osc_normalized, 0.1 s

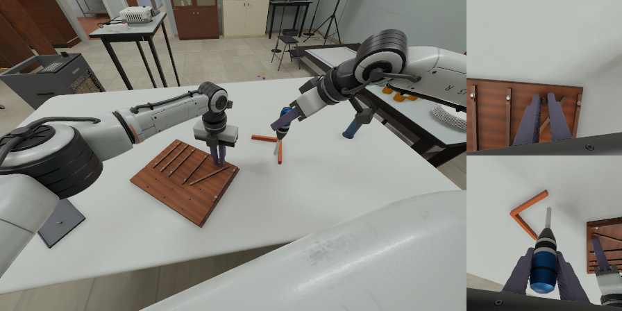R 461 -299 185, 51 18 -84, -33 94 0, 37. L 496 -99 33, 0 0 -100, -59 -81 0, 14. Base. Head -20 50. Camera 143 -26 496, 60 -22 -77, -34 -94 0

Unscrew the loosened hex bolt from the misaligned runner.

[0.000, 0.000, 0.000, 0.000, 0.000, 0.000, 0.57, 0.000, 0.000, 0.000, 0.000, 0.000, 0.000, 1.00, 0.000, 0.000, 0.000, 0.000, 0.000]
